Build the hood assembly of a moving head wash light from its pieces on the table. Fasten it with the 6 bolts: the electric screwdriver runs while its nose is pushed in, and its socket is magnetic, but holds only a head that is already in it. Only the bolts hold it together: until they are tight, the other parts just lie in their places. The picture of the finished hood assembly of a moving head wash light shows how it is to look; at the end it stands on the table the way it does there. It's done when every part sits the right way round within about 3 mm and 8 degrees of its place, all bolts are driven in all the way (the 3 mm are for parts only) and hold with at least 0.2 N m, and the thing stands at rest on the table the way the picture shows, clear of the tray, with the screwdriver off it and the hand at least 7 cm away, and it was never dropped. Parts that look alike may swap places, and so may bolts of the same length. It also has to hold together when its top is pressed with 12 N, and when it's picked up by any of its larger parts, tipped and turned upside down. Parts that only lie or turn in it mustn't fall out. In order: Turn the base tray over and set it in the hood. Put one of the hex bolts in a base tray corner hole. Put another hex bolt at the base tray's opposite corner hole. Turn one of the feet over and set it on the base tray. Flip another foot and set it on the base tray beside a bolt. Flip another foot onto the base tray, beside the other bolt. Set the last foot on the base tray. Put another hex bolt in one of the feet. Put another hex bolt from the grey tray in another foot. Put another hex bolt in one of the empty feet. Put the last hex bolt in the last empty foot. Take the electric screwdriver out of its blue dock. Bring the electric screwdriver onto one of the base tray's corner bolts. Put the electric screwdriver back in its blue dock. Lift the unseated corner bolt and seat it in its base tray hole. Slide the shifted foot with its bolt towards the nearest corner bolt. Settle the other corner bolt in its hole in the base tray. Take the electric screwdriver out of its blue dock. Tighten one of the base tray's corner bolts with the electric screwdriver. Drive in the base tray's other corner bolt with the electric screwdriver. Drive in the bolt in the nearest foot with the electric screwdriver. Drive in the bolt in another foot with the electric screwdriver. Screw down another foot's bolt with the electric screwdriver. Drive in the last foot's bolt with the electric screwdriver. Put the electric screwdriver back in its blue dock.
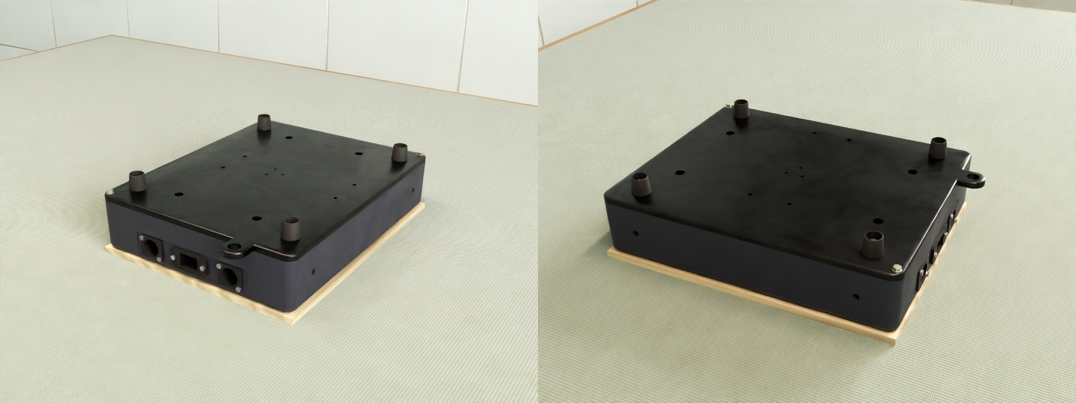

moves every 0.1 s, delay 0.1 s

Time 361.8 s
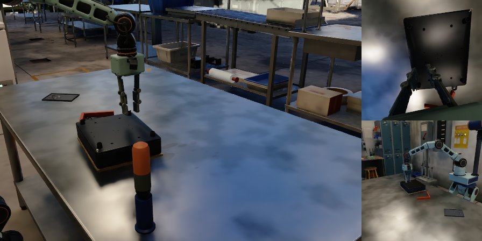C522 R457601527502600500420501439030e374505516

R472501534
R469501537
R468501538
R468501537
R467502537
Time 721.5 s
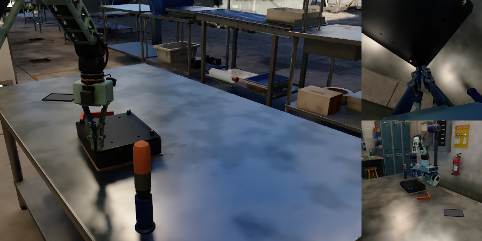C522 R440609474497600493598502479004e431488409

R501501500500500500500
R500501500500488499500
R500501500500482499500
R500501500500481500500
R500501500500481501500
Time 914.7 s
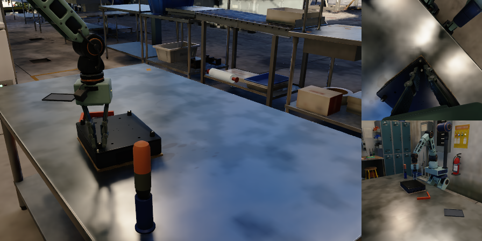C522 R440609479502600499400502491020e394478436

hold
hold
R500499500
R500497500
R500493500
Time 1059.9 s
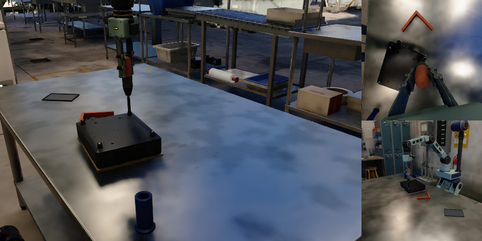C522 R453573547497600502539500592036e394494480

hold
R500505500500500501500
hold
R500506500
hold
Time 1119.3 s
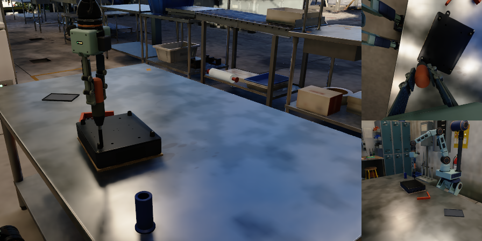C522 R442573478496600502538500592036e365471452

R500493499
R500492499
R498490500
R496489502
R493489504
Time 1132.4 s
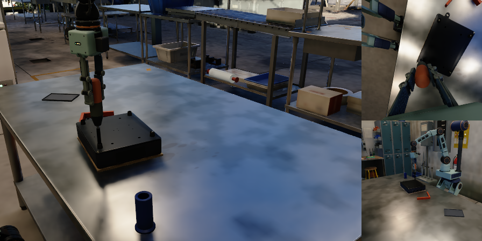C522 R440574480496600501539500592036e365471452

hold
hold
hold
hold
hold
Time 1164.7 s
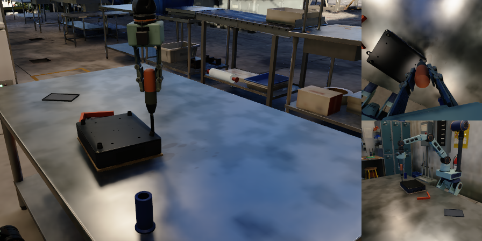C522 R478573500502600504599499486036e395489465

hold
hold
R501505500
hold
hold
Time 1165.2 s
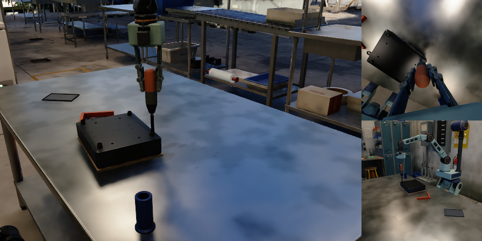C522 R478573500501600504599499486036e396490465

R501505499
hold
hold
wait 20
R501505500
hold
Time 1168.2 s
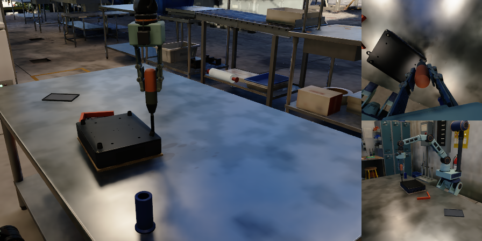C522 R478573501501600503599499486036e396490466

R499504501
R499505501
R499505501
R499504501
R499505500
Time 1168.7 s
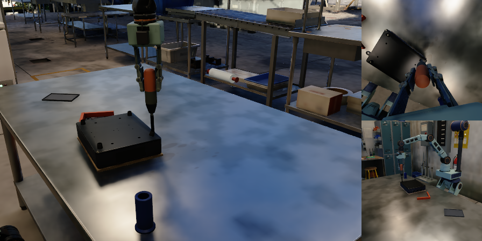C522 R478573501502600503599498486036e395489466

R500505499
R501505499
hold
hold
hold
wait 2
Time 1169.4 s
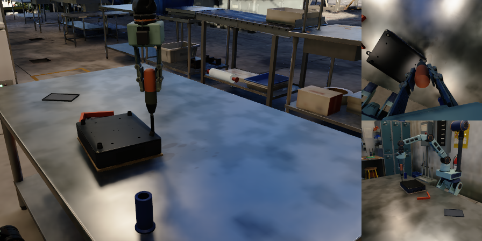C522 R478573501502600503599498486036e395489465

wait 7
R499505500
R498505501
R498505500
hold
R499505498
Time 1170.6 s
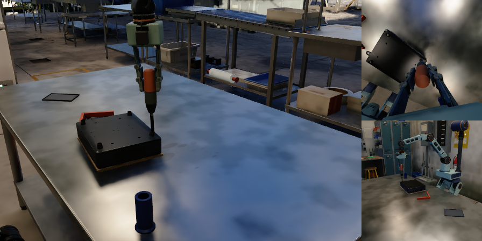C522 R478573501503600503599498486036e395489465

hold
R500505498
R500505498
R501505498
R501505498
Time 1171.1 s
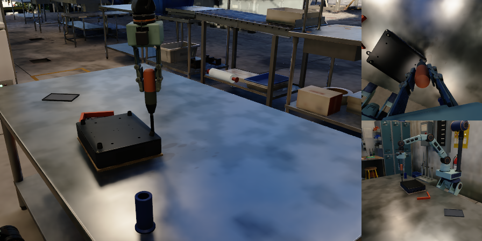C522 R478573500503600504599498486036e395489465

hold
R502505499
hold
R502506500
hold
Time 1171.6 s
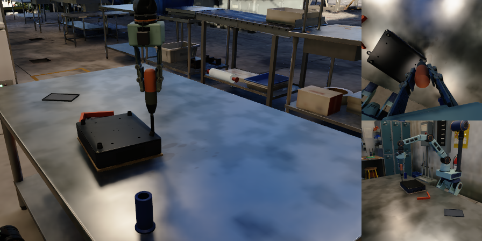C522 R478573500501600504599499486036e396490465

hold
hold
hold
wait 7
R502505500
hold
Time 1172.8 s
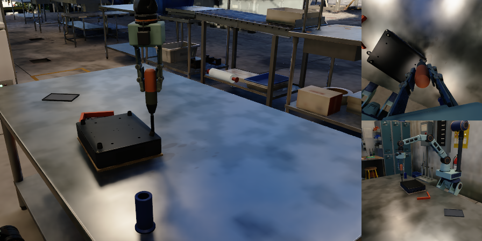C522 R478573500501600504599499486036e396490465

R501505501
R501505502
R501504502
R500504502
hold
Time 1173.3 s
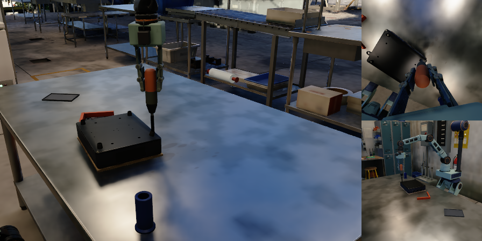C522 R478573501501600503599499486036e397490466

R499505501
R499505501
R499504501
R499505501
R499505500
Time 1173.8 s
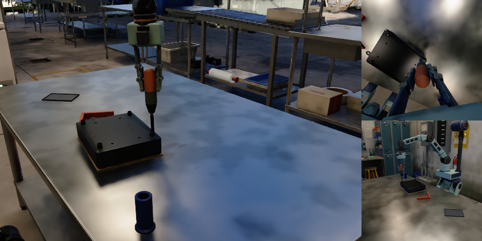C522 R478573501502600502599498486036e395489466

R500505499
R501505499
R501505499
hold
hold
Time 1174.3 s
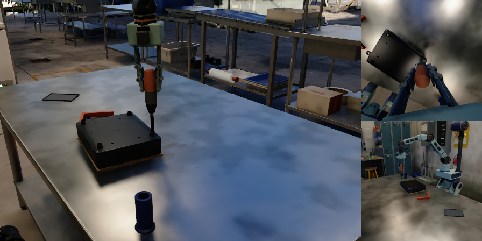C522 R478573501502600503599498486036e395489465

hold
hold
hold
hold
hold
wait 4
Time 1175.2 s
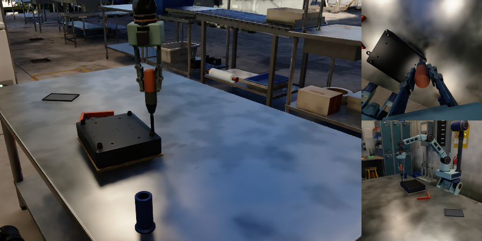C522 R478573501502600503599498486036e395489465

hold
R500504500
R500503500
R500501500
R500499499
R500498499
R500497499
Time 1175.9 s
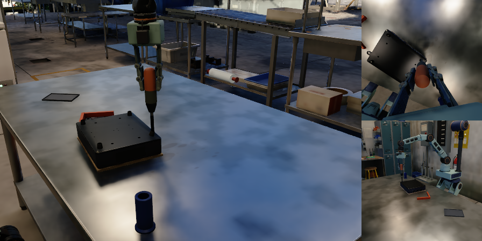C522 R478572500502600504599499486036e395489465

R500495499
R501493500
R501491501
R500490500
R500489501
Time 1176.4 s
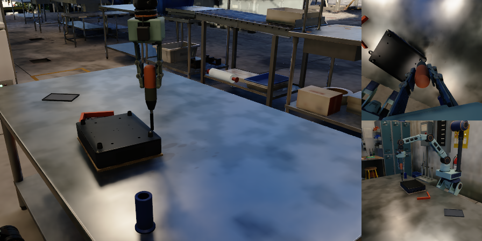C522 R478569500501600503599499486036e396489465

R500490502
R500491503
R500492504
R500495504
R500497504
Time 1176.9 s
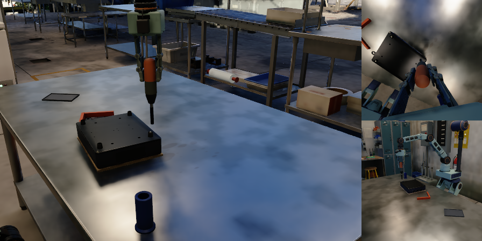C522 R478565502501600503599499486036e395489466

hold
hold
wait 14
R499500499
R497500499
R495501497
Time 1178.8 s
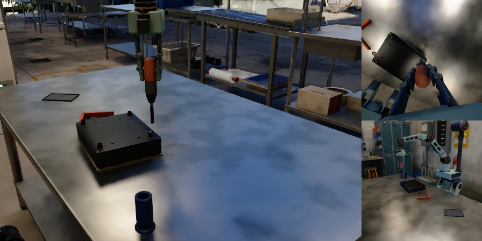C522 R478565502501600503599499486036e395489466

R493503496
R492505495500499500500
R491505494
R491506495
R493507496
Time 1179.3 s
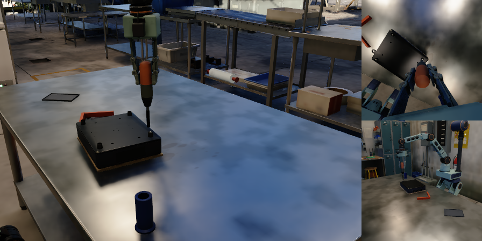C522 R475568500501600503599499487036e392486464

R496507498
R498507499
R499506499
R500505500
R502503500
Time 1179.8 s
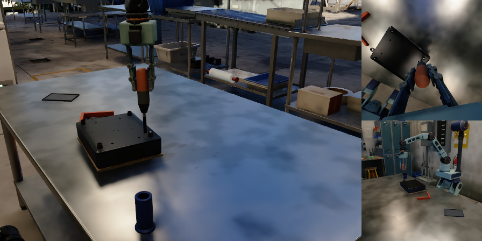C522 R472572499501600503599499487036e391485464

R502501501
R502499501
R502499500
R502499500
R502499500
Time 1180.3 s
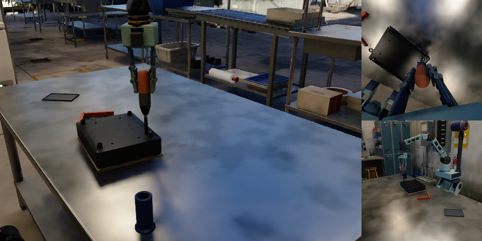C522 R474573499501600503599499487036e392486464

R502498501
R502498501
hold
R501499500
R500498500
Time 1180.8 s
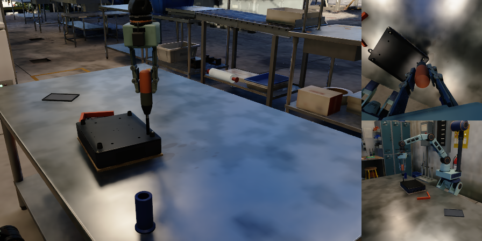C522 R475573500501600503599499487036e393487464

R499497500
R498495499
R498493499
R500491500
R502489502
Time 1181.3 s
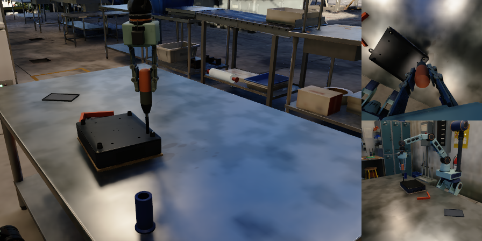C522 R474572499501600503599499487036e392487464

R503488503
R504489504
R505490506
R506492506
R505494505
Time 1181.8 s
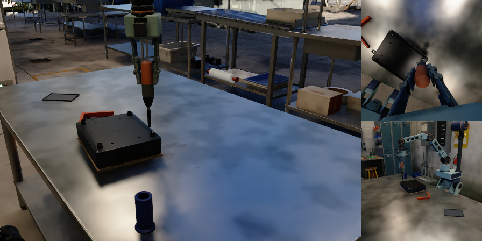C522 R476567501501600503599499487036e394488465

R503495502
hold
R501498500
hold
hold
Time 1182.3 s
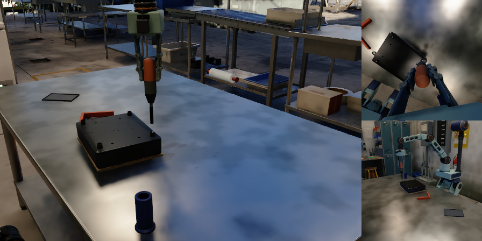C522 R478565503501600503599499487036e395489466

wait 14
R500499499
R500501498
R500503497
R500505496
R500506495
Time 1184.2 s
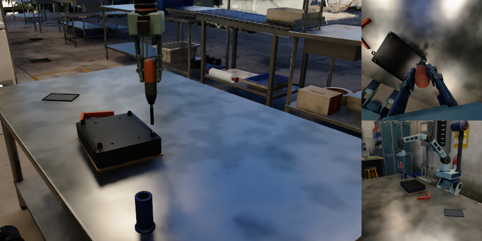C522 R478566502501600503599499487036e395489466

R499506495500501500500
R499504497
R499502498
R500501499
hold
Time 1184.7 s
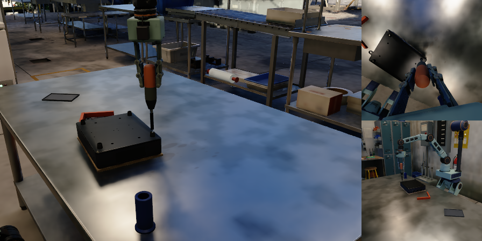C522 R478569500501600503599499486036e395489465

hold
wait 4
R499501500
R499504501
R500505501
R500505500
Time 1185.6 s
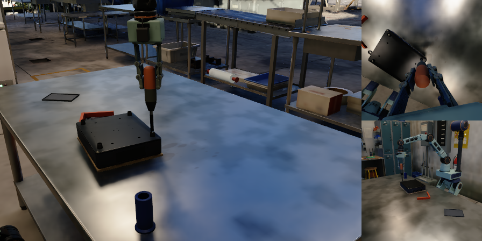C522 R478570500501600503599499486036e395489465

R499506499
hold
R500504500
hold
R500504500
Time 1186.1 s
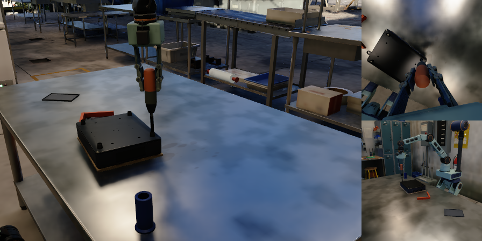C522 R478572500502600503599499486036e395489465

R500504500
R500504500
R500504501
R500504500500500500500
R499505500
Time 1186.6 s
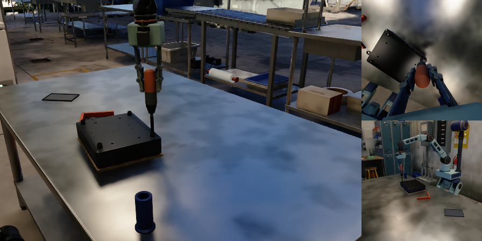C522 R478573500502600503599499486036e396489465

hold
hold
R499505501
hold
hold
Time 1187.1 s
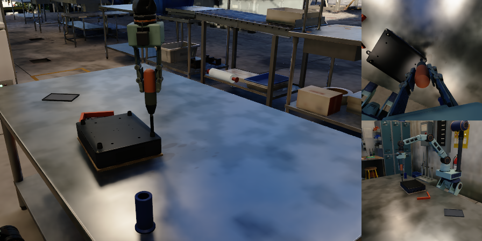C522 R478573500502600503599499486036e396489465

hold
hold
R500505501
hold
hold
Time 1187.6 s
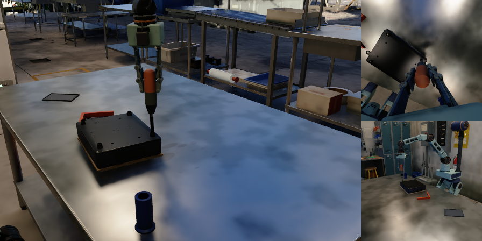C522 R478573500502600503599499486036e396489465

R499505500
hold
R500505501
hold
hold
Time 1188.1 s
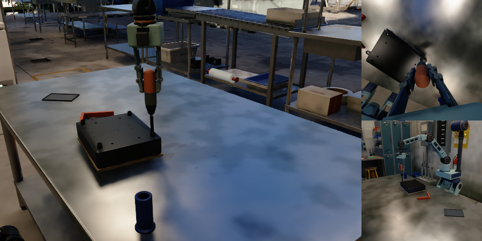C522 R478573500502600503599499486036e396489465

R499505500
hold
hold
R500505501
R500506501
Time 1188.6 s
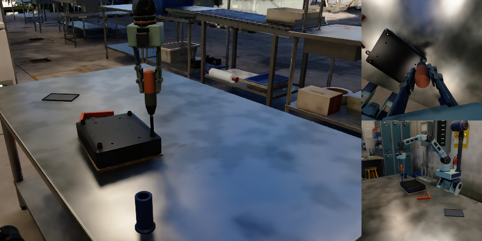C522 R478574500502600503599499486036e395489465

hold
hold
hold
hold
hold
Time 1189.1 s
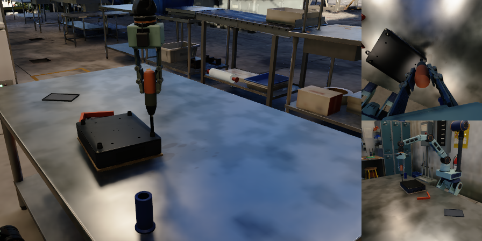C522 R478574500502600503599499486036e396489465

hold
hold
hold
hold
hold
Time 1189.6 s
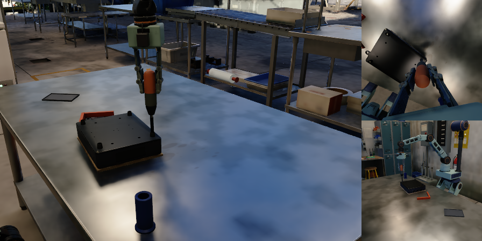C522 R478574500502600503599499486036e396490465

hold
hold
hold
R499505500
hold
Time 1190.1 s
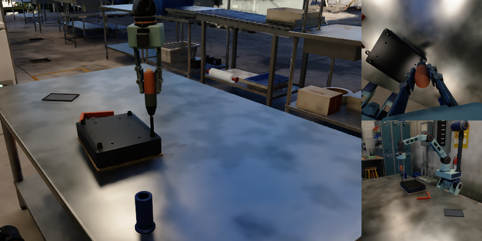C522 R478574500502600503599499486036e396490465

R499505501
R500506501
hold
hold
hold
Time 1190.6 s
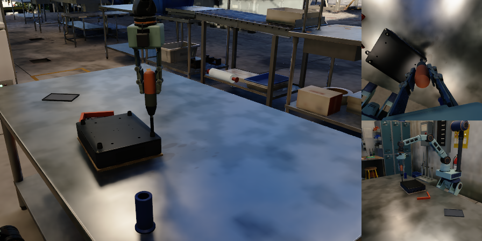C522 R478574500502600503599499486036e396490465

hold
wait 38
R499505500
R500503500500499501500
R500501500500497501500
R499499501500497501500
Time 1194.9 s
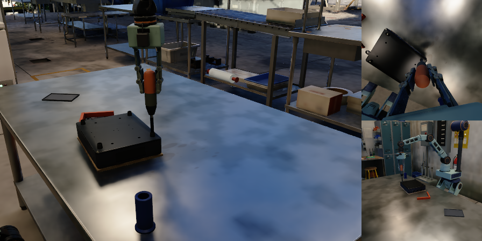C522 R478574500501600503599499487036e396490465

R499496500500498500500
R498493500500498501500
R498488500
R497483499501501501500
R496483497500504500500
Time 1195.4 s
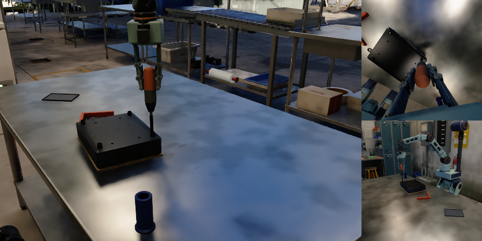C522 R477570500501600503600500491036e395489465

R494485494500509500500
R489486493500515500500
R486490489500521500500
R484494487500525500500
R482497486500528500500
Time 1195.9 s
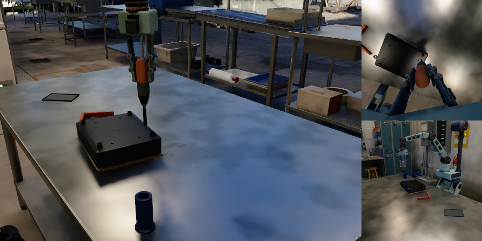C522 R472564496502600503593499464036e389484463

R480498485500529500500
R480498485500528501500
R481498485500528501500
R481499485499529501500
R481500485499529500500
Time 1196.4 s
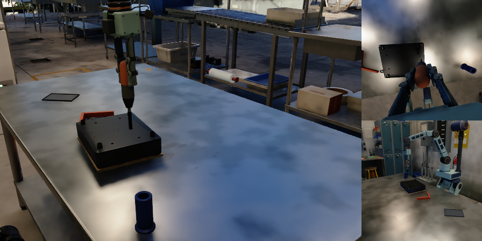C522 R462564488504600502561499421036e378477461

R481500486500529500500
R481500485500529501500
R481501485500529501500
R480502486500529500500
R479502485500529500500
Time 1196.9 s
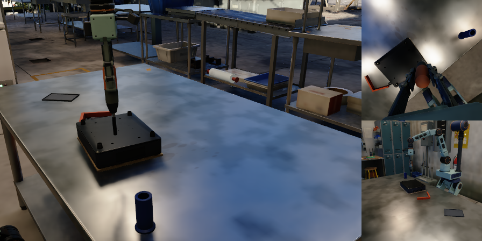C522 R451565480504600499510499400036e368473458

R480502486500527501500
R483503487500524501500
R487502490499519500500
R490501493499514500500
R494500496500508501500
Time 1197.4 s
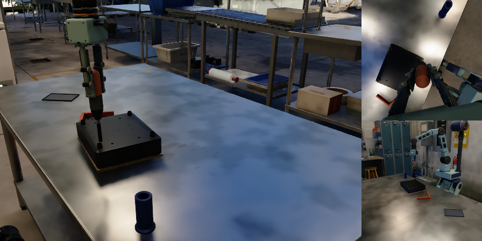C522 R442567473504600497468499405036e360470455

hold
R500499499500501500500
hold
hold
hold
